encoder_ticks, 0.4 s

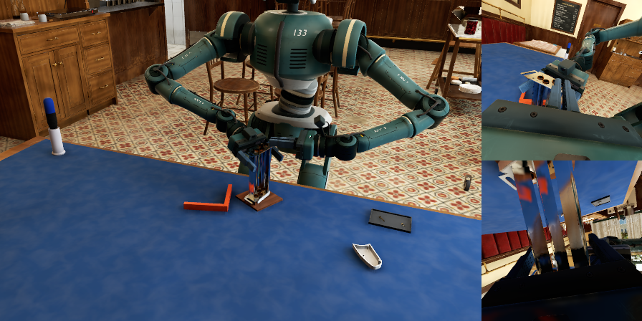R joints 64 34 -102 111 -13 -19 -102, 418 77 137, 40 85 -34, -91 43 -1, 100. L joints 26 60 -56 112 -23 35 -107, 381 85 189, 17 -99 -4, -99 -17 1, 5. Torso joints 402. Base. Camera 1423 457 670, -81 -37 -44, -42 91 1
2779,2430,887,3315,1901,1827,893,100,2346,2732,1408,3324,1791,2444,834,5,402,0,0,2048

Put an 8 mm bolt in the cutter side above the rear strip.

2780,2430,887,3315,1902,1827,893,100,2346,2731,1405,3327,1788,2439,836,0,402,0,0,2048
